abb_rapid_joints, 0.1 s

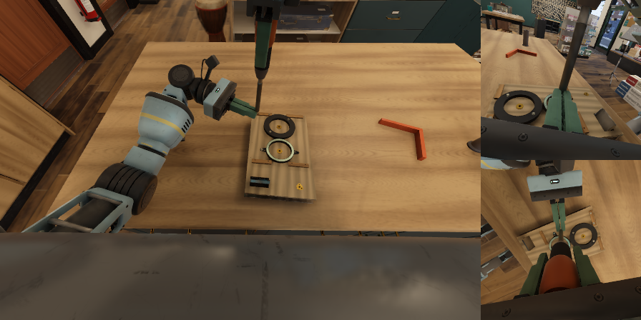R joints 139 12 -84 73 -75 103 -12, 546 -40 298, 0 1 -100, 97 -26 0, 37. L joints 79 2 -22 64 100 -95 107, 550 -29 144, -36 -92 -16, -93 37 0, 2. Torso joints 347. Base. Camera 202 1 472, 51 1 -86, 1 -100 0
T_ROB_R: MoveAbsJ [139.5,12.4,-84.5,73.3,-74.8,103.5,-11.6], vmax, fine, tool0;
T_ROB_R: g_MoveTo 36.7;
T_ROB_L: MoveAbsJ [78.8,2.3,-22.4,63.6,100.1,-94.7,106.9], vmax, fine, tool0;
T_ROB_L: g_MoveTo 1.9;
Set_torso [347.1];
Set_base [0.0,0.0,0.0];

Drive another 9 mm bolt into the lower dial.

T_ROB_R: MoveAbsJ [139.2,12.7,-84.6,73.7,-75.0,103.0,-11.4], vmax, fine, tool0;
T_ROB_R: g_MoveTo 0.3;
T_ROB_L: MoveAbsJ [78.6,2.3,-22.3,63.6,100.3,-94.6,106.9], vmax, fine, tool0;
T_ROB_L: g_MoveTo 0.3;
Set_base [0.0,-0.1,0.0];
